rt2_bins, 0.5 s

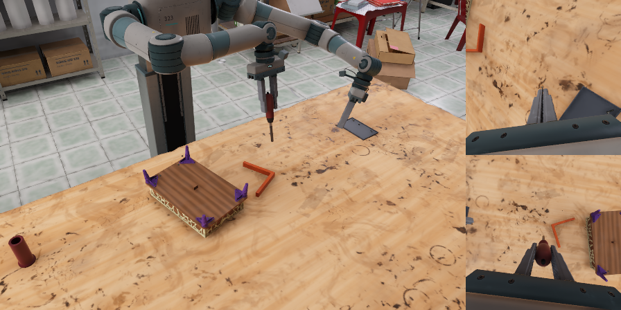R 567 104 997, 22 0 -98, 0 -100 0, 35. L 621 455 822, 2 -42 -91, -63 70 -33, 2. Base. Camera 1458 -644 1684, -66 44 -62, 55 83 0

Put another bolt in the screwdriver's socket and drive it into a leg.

0 128 128 128 128 128 128 255 125 66 133 78 163 163 254 128 128 128
